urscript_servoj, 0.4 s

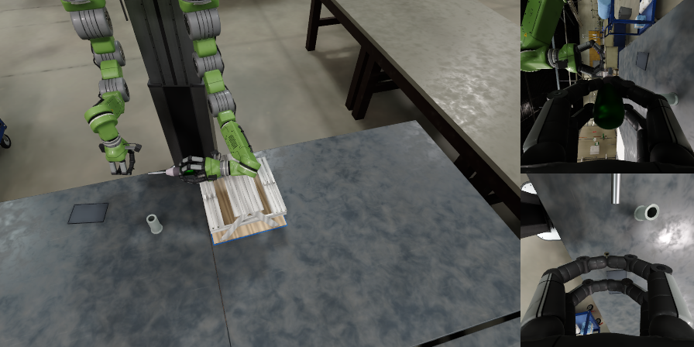R joints -15 -18 73 61 112 156 128, 468 -95 1001, 1 -1 -100, 100 0 1, 0, tips 18 -6 130, 18 7 130, -18 5 129, -18 -5 129. L joints 23 -2 40 45 140 -143 -43, 481 116 1009, 3 -100 -7, 0 7 -100, 7, tips 23 11 142, 18 -13 143, -18 -5 141, -18 11 142. Torso joints 792. Base. Camera 1208 404 1909, -62 1 -78, 0 100 0
servoj([-0.2644, -0.3096, 1.2743, 1.0605, 1.9602, 2.7241, 2.2299]) # right
rq_move(255) # right
set_thumb([0.018, -0.006, 0.130]) # right
set_index([0.018, 0.007, 0.130]) # right
set_middle([-0.018, 0.005, 0.129]) # right
set_ring([-0.018, -0.005, 0.129]) # right
servoj([0.4059, -0.0324, 0.7009, 0.7825, 2.4387, -2.5029, -0.7439]) # left
rq_move(240) # left
set_thumb([0.023, 0.011, 0.142]) # left
set_index([0.018, -0.013, 0.143]) # left
set_middle([-0.018, -0.005, 0.141]) # left
set_ring([-0.018, 0.011, 0.142]) # left
set_torso([0.792])
set_base([0.000, 0.000, 0.0000])

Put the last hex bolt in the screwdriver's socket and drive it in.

servoj([-0.2604, -0.3042, 1.2724, 1.0545, 1.9642, 2.7273, 2.2263]) # right
set_thumb([0.018, 0.008, 0.119]) # right
set_index([0.018, -0.017, 0.111]) # right
set_middle([-0.018, -0.016, 0.112]) # right
set_ring([-0.018, 0.016, 0.112]) # right
servoj([0.3378, -0.0604, 0.6621, 0.7900, 2.4547, -2.3950, -0.8410]) # left
rq_move(255) # left
set_thumb([0.018, -0.004, 0.134]) # left
set_index([0.018, 0.015, 0.128]) # left
set_middle([-0.018, 0.013, 0.129]) # left
set_ring([-0.018, -0.015, 0.127]) # left
set_base([0.000, 0.000, 0.0001])
